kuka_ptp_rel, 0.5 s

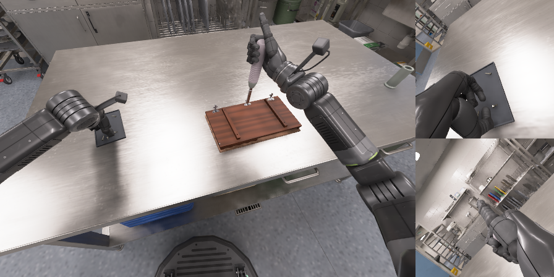R joints 51 40 -34 101 47 -16 96, 643 -127 258, 34 94 7, 93 -34 13, 0, tips 66 95 80, 22 36 70, 5 31 63, -11 29 60, -27 38 71. L joints 63 55 -56 111 36 -89 77, 541 303 21, 1 -3 -100, -86 -51 1, 3, tips 18 -34 107, 18 -61 108, 6 -43 74, -10 -40 66, -22 -39 59. Torso joints 179. Base. Camera 158 -5 489, 58 -5 -82, -6 -100 1

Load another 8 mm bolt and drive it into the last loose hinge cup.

L: PTP_REL {A1 -0.35, A2 -0.03, A3 -0.12, A4 -0.08, A5 -0.31, A6 0.32, A7 0.15}
L: GRIP(2.6)
